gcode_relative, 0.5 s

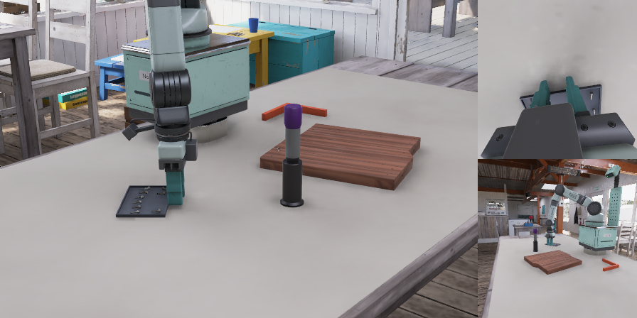R 303 -347 16, 1 1 -100, 63 -77 0, 30. Camera 1287 -1265 583, -62 70 -34, 75 66 -1

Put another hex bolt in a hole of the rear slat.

G91 G1 X-9.7 Y-9.0 Z20.9
